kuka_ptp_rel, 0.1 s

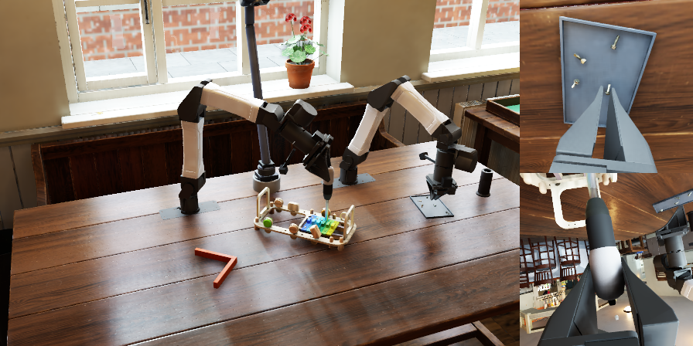R joints 53 3 101 20 90 0, 338 70 191, 49 66 -57, -80 60 0, 34. L joints -29 20 101 59 90 -44, 326 479 34, 0 -1 -100, 26 96 0, 10. Camera 1708 -642 952, -84 30 -44, 34 94 -1

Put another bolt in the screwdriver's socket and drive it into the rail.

R: PTP_REL {A1 0.00, A2 -0.84, A3 1.37, A4 -1.21, A5 -0.03, A6 -0.04}
R: GRIP(24.0)
